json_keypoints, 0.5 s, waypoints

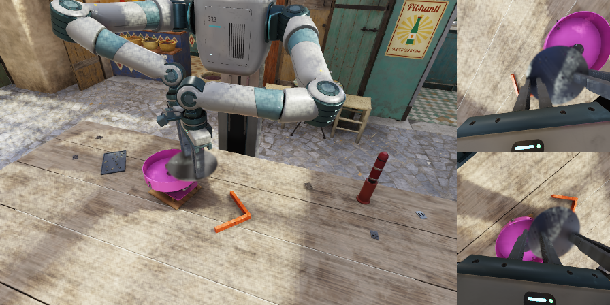R 490 -18 171, 19 18 -97, 69 67 26, 33. L 586 75 178, 0 2 -100, -71 -70 -2, 17. Base. Camera 1132 358 698, -76 -26 -59, -33 94 2
{"right": {"points": [468.2, -40.0, 286.7, 472.0, -36.2, 163.9, 508.8, -0.2, 177.7]}, "left": {"points": [585.9, 73.0, 297.8, 573.3, 62.7, 177.5, 599.4, 88.3, 178.1]}, "base": [0.0, 0.0, 0.000]}

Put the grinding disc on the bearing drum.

{"right": {"points": [461.5, -121.2, 279.7, 466.9, -116.4, 157.2, 502.6, -82.2, 170.9]}, "left": {"points": [576.3, -12.0, 290.0, 566.0, -20.3, 169.9, 585.9, -0.9, 170.1]}}
